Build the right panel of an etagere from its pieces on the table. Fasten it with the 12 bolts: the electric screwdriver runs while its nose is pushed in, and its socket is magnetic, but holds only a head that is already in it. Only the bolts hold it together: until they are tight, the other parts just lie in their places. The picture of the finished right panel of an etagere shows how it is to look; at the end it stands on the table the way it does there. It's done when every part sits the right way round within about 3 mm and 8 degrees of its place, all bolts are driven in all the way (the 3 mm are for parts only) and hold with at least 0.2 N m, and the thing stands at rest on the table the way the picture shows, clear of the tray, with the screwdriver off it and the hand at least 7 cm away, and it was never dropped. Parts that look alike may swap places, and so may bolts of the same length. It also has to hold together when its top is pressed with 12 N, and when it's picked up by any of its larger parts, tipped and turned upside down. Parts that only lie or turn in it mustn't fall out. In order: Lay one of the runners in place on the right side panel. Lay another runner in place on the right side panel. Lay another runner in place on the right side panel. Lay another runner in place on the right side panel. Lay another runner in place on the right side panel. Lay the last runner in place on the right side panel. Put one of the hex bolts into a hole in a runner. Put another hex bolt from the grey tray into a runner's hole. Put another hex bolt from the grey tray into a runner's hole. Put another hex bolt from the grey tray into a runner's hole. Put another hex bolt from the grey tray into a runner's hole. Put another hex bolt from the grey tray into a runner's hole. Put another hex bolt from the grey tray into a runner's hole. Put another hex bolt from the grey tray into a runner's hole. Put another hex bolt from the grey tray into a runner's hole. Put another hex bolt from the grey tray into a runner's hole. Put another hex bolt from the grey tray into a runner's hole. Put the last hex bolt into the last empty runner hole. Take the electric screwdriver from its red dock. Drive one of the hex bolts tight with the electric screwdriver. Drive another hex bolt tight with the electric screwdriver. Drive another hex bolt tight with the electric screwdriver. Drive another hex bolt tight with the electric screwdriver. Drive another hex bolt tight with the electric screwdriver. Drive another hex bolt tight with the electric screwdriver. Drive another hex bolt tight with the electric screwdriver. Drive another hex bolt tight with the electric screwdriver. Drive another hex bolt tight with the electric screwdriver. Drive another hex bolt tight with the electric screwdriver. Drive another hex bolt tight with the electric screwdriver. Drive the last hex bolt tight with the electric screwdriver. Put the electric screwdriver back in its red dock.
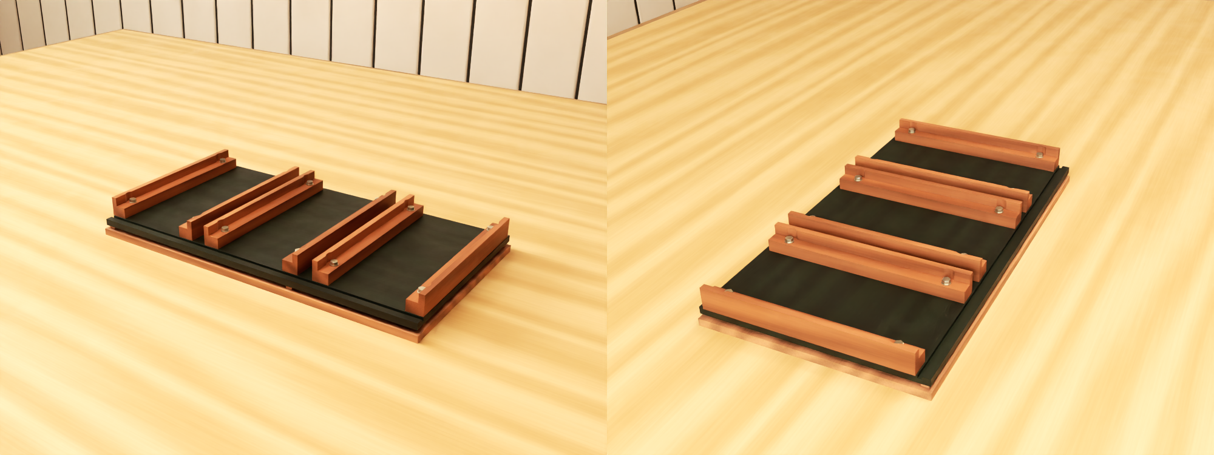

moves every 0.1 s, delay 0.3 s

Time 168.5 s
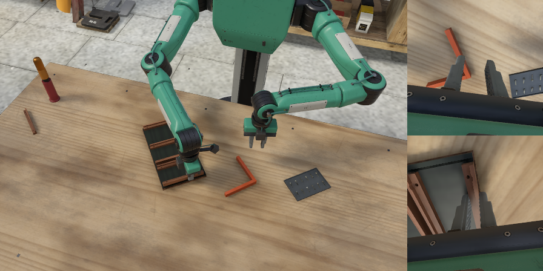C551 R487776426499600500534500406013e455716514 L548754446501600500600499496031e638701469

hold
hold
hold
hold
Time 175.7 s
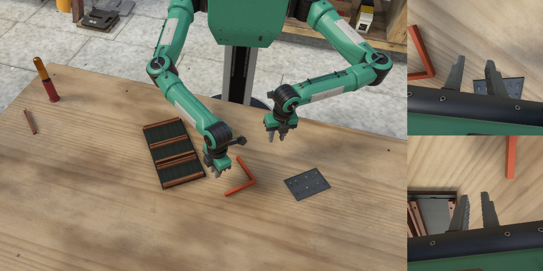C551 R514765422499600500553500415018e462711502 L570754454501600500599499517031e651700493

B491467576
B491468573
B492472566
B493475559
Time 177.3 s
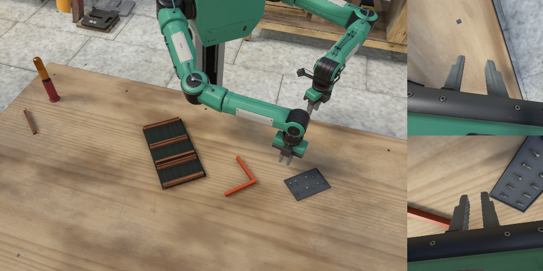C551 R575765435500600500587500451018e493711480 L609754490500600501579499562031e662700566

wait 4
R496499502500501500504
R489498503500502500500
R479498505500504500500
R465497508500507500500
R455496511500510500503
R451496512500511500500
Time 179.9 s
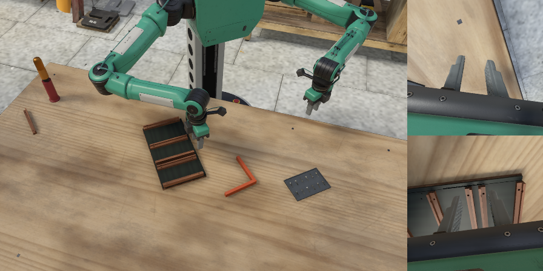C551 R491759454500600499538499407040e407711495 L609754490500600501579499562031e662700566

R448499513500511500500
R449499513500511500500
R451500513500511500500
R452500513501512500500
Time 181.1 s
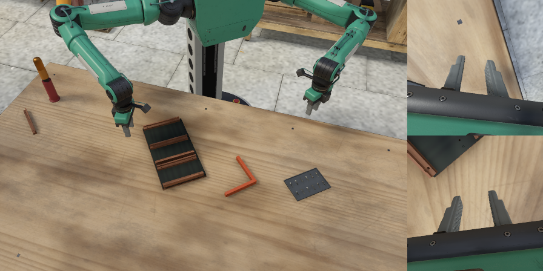C551 R427760469500600500489500401040e370681542 L609754490500600501579499562031e662700566

R450498512499511500500
R450499512500511501500
R450500513500512501500
R450502513500512500500e499493516
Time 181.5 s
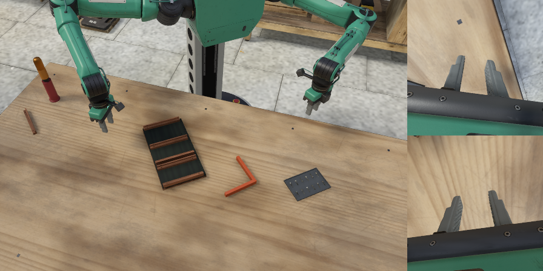C551 R403759474500600500470500405040e368672555 L609754490500600501579499562031e662701566

R451502514500511500500
R451502513500511500500
R453502512500511501500
R451502512500512501500
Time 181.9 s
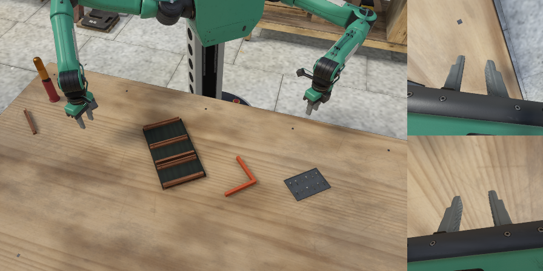C551 R384759479500600500456500410040e368666564 L609754490500600501579499562031e662700566

R449502513500512500500e499503505
R449501513500511500500
R451501512500511501500
R452501512500511501500
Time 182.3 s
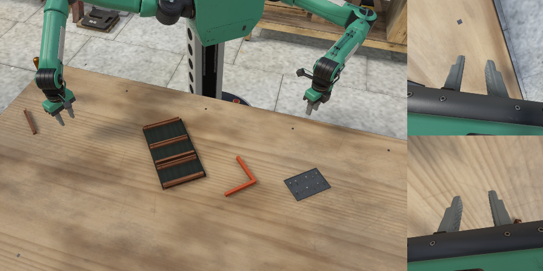C551 R360761484500600500439500421040e368664568 L609754490500600501579499562031e662700566

R451501511499511500500
R451501512499511500500e498513494
R454500512500511501500
R463500510500509501500
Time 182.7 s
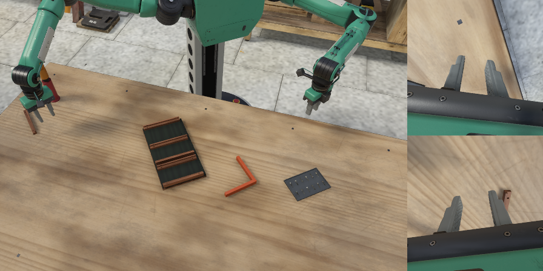C551 R340762489500600500428500431040e368667568 L609754490500600501579499562031e662700566

R474500508500506501500
R488500505500503501500
hold
hold
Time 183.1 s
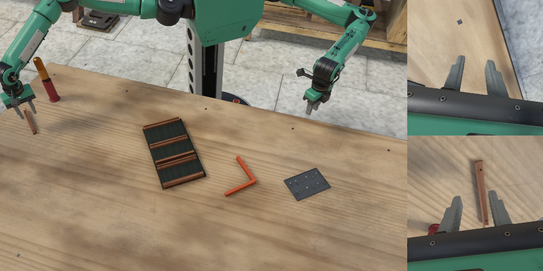C551 R318763494500600500417500444040e367671565 L609754490500600501579499562031e662701566

R500498501
hold
hold
hold
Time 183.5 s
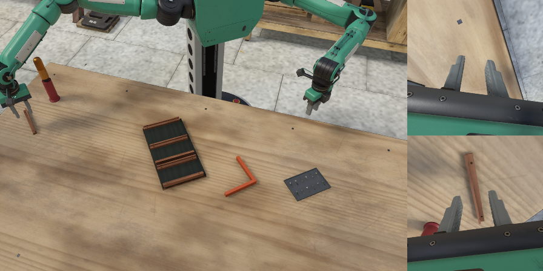C551 R315763495500600500415500447040e367672564 L609754490500600501579499562031e662701566

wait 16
R501502501500500500497
R501509501
R501519501500500500495
R502527502
R502529501
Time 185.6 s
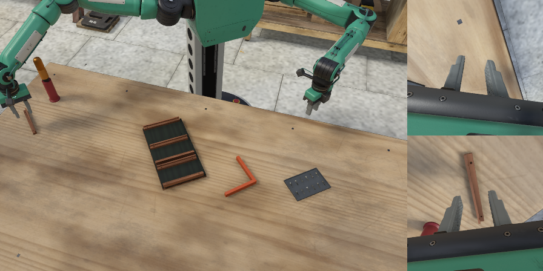C551 R315763495500600500415499447039e367672564 L609754490500600501579499562031e662701566

R502525500
R501518500
R500511501
R501506502500500500503
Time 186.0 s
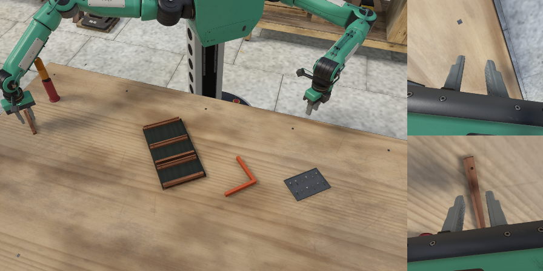C551 R315773495500600500415500447032e367676560 L609754490500600501579499562031e662701566

R501502501
R500499501500500500495
hold
R501498501500500500470
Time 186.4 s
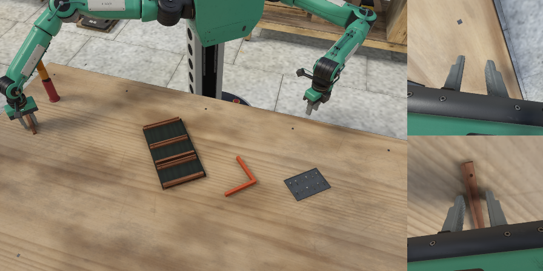C551 R316781495500600500415500447035e367678557 L609754490500600501579499562031e662701566

hold
R500499501
hold
hold
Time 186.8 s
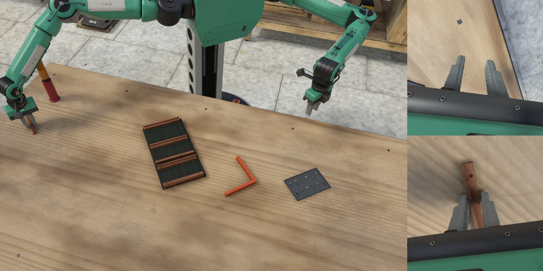C551 R316781495500600500415500447020e367679557 L609754490500600501579499562031e662701566

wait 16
R501496502
R501490502
R502483501499501500500e499496509
R506476501499502500500
R513474500500505500500
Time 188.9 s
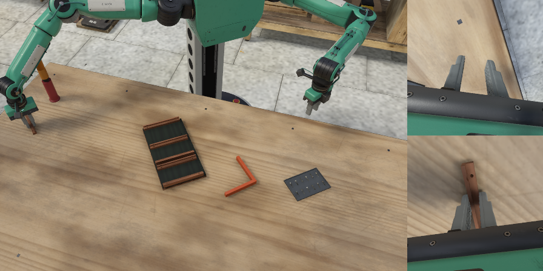C551 R316781495500600500415500447013e367678557 L609754490500600501579499562031e662701566

R526477497500510500500
R538483495500514500500
R546488494500516500500e502483510
R552490493500518499500
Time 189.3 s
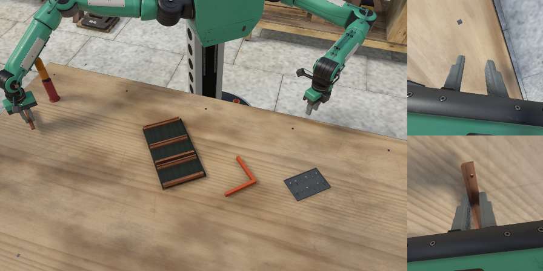C551 R318772495500600500413499450013e367674563 L609754490500600501579499562031e662701566

R552491494500519499500
R551491494500519500500
R551491493500519500500e503489500
R551493493500519499500
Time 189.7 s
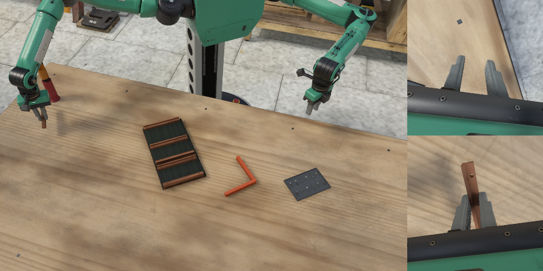C551 R337766492499600500404499472013e368666568 L609754490500600501579499562031e662700566

R552495493500519499500
R553497493500519500500
R552497493500519500500
R552496493500519499500e501503489
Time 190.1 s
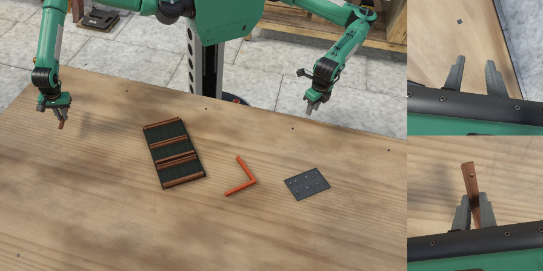C551 R359763488499600500400499500013e369660568 L609754490500600501579499562031e662700566

R553496492499519499500
R553496492499519500500
R552497491500519500500
R551497492500519500500
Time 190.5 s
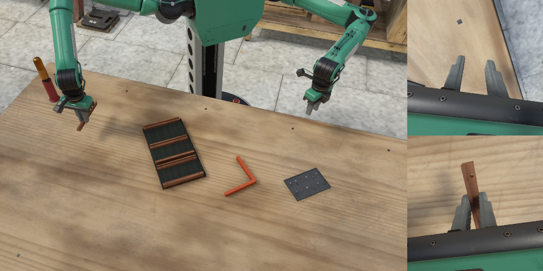C551 R382762485500600500404500528013e371658563 L609754490500600501579499562031e662700566

R552498493500519499500e498522477
R552499494500519499500
R551501493500519500500
R552503493500519500500
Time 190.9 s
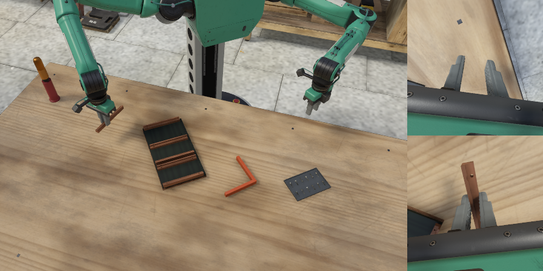C551 R405761480499600500416500554013e371662555 L609754490500600501579499562031e662700566

R553503492500519500500
R553504492500519500500
R551504492500519500500
R548503492499518500500
